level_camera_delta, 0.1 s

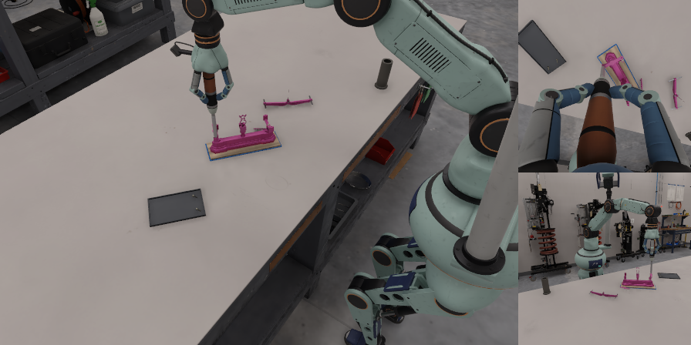R -126 610 862, -1 100 0, 73 1 68, 22, tips 0 -26 145, 14 7 143, -14 7 143. Base. Camera 836, 0 73 69, 100 1 0

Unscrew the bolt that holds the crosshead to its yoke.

R499500501500456500485t500529484i479479481m521480482
